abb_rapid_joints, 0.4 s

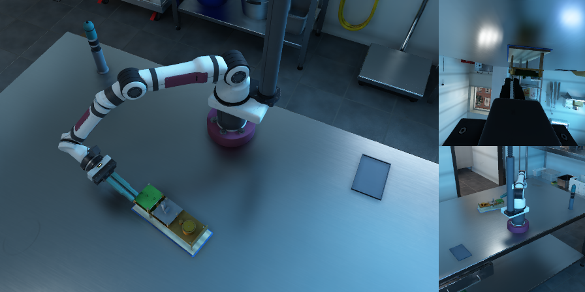R joints 44 77 58 10 124 -6, 412 -130 79, 16 94 -30, -99 17 1, 6. Camera 804 348 1128, -52 -25 -82, -44 90 0
MoveAbsJ [43.8,76.8,58.3,10.1,123.6,-6.3], vmax, fine, tool0;
g_MoveTo 6.1;

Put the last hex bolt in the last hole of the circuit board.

MoveAbsJ [43.8,77.3,57.9,10.2,123.5,-6.2], vmax, fine, tool0;
g_MoveTo 0.1;
